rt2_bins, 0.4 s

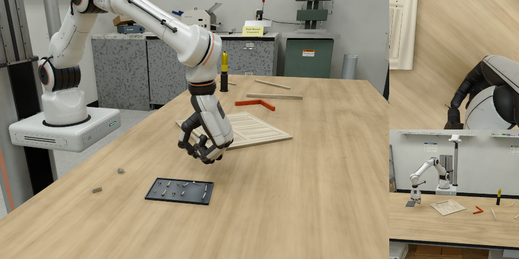R 617 -222 803, -56 2 -83, 82 13 -55, 0, tips 24 56 155, 26 77 157, 9 63 97, -14 58 86, -30 57 78. Base. Camera 858 -972 1167, -28 90 -34, 96 29 -1

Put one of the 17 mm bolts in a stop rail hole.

0 110 182 133 73 139 125 255 128 128 128 128 128 128 128 128 128 128 128 128 128 128 128 128 128 128
